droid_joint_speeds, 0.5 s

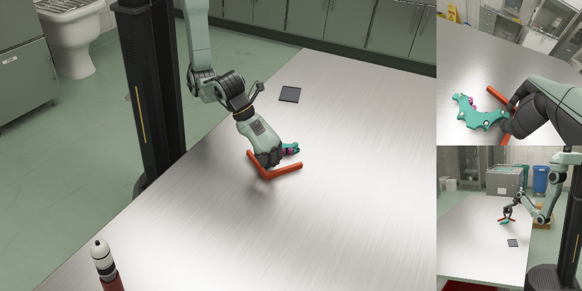R joints 48 7 115 20 -93 -7, 472 -292 802, 5 23 -97, 86 -51 -7, 12, tips 19 34 149, 20 79 150, 8 53 89, -14 48 80. Torso joints 563. Base. Camera 694 -1130 1542, -33 71 -63, 91 41 -1

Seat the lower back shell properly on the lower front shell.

[-0.36, -0.24, 0.42, -0.35, 0.11, -0.04, 0.77, 0.000, -0.017, 0.001, -0.001, 0.017, 0.000, 0.000, 0.000, 0.000, 0.000, 0.000, 0.000, 0.000, 0.000, 0.000, 0.000]
